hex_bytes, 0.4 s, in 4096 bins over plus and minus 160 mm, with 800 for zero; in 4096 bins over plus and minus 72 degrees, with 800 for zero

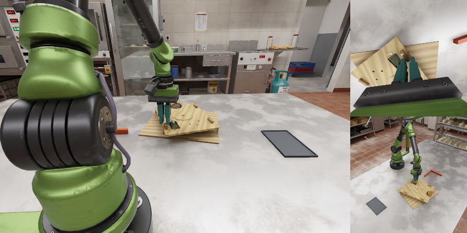R -40 256 518, 0 100 -1, -99 0 17, 11. Camera 314, -1 43 90, 100 1 0

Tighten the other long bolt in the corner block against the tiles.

8108298068097FF44FE11
